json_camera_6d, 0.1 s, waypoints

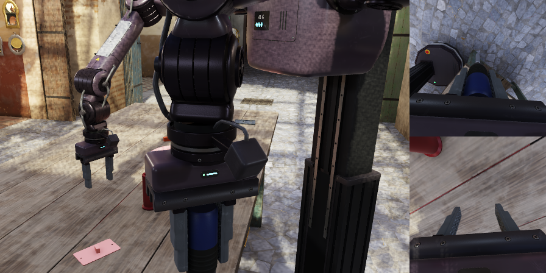R -308 125 1040, -3 95 31, -62 23 -75, 62. L -4 131 402, -1 95 30, -94 10 -32, 37. Base. Camera 1273, 1 -96 -30
{"right": {"position": [-0.308, 0.125, 1.040], "rotation": [0.782, 0.218, -0.584, -0.623, 0.227, -0.749], "gripper": 0.062}, "left": {"position": [-0.004, 0.131, 0.402], "rotation": [0.336, 0.281, -0.899, -0.942, 0.095, -0.322], "gripper": 0.037}, "base": [0.000, 0.000, 0.000]}

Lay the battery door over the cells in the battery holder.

{"right": {"position": [-0.308, 0.126, 1.040], "rotation": [0.782, 0.216, -0.584, -0.622, 0.227, -0.749], "gripper": 0.062}, "left": {"position": [-0.005, 0.131, 0.401], "rotation": [0.336, 0.280, -0.899, -0.942, 0.096, -0.322], "gripper": 0.000}, "base": [0.000, 0.000, 0.028]}
